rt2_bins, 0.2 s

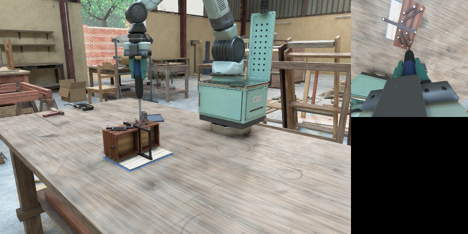R 429 -146 291, 0 0 -100, 52 -86 0, 31. Camera 1030 668 389, -68 -69 -26, -71 70 -1

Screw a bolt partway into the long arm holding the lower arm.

0 131 128 129 128 128 128 254
